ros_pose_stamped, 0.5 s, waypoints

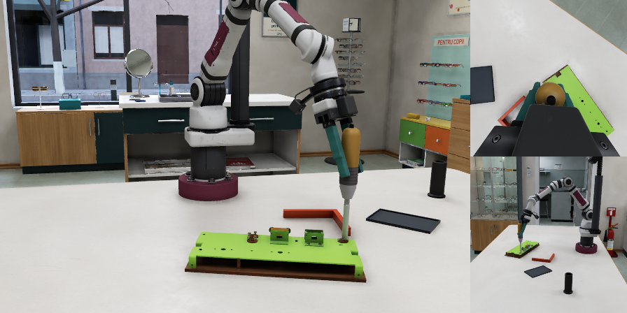R 490 191 175, 33 19 -92, 50 -87 0, 35. Camera 1318 -231 385, -95 22 -20, 23 97 1
pose: {position: {x: 0.4899, y: 0.1907, z: 0.1750}, orientation: {x: -0.948, y: -0.253, z: -0.188, w: 0.050}}
gripper: {position: 0.0348}

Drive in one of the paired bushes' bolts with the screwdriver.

pose: {position: {x: 0.4770, y: 0.1414, z: 0.2239}, orientation: {x: -0.942, y: -0.259, z: -0.208, w: 0.050}}
gripper: {position: 0.0012}
